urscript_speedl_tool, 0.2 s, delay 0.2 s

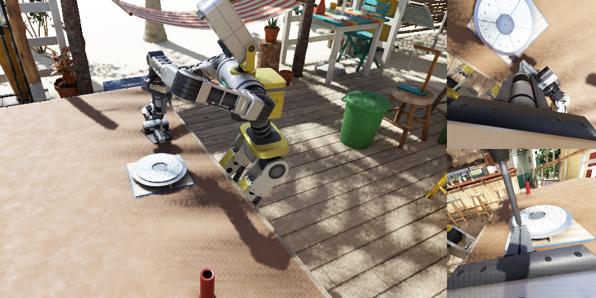R -237 793 1249, 41 12 -90, -91 0 -41, 2. L -234 643 1240, 0 100 0, -81 0 58, 33. Base. Camera 873, 2 55 83, 100 -4 0

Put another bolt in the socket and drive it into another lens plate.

speedl(in_tool([0.000, 0.000, 0.000, 0.00, 0.00, 0.00]), a=5) # right
rq_move(254) # right
speedl(in_tool([0.001, 0.001, 0.017, 0.00, 0.00, 0.00]), a=5) # left
rq_move(201) # left
set_base([0.000, 0.000, 0.00])
